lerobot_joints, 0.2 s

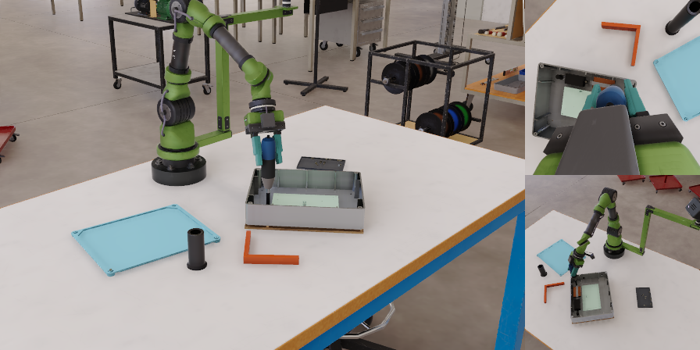R joints -3 7 -1 115 -35 42 37, 430 -40 185, 40 -23 -89, -50 -87 0, 42. Camera 1523 -1155 803, -65 65 -39, 71 71 0
{"j1.pos": -2.9, "j2.pos": 7.2, "j3.pos": -1.2, "j4.pos": 115.0, "j5.pos": -34.6, "j6.pos": 42.2, "j7.pos": 37.2, "grip.pos": 44}

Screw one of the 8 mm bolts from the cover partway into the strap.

{"j1.pos": -2.9, "j2.pos": 7.4, "j3.pos": -1.3, "j4.pos": 115.2, "j5.pos": -34.8, "j6.pos": 41.8, "j7.pos": 37.7, "grip.pos": 2}
